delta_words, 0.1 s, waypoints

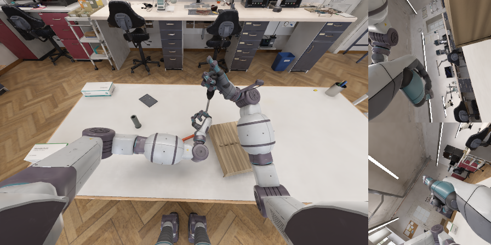R 69 302 406, -78 -28 -56, -53 -18 83, 0, tips 86 116 98, 31 48 93, 7 38 76. L 72 571 483, -45 9 89, -80 40 -45, 0, tips 24 -50 133, 28 -65 135, 9 -56 79. Base. Camera 763, 0 81 59, 100 0 0

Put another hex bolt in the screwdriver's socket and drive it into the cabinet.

R up 1 tipaway 0t497502501i500500495m500503497 L right 44 up 22 near 31 tipaway 7 cw 4 tipleft 9t501497498i500503499m500500500 B500500500
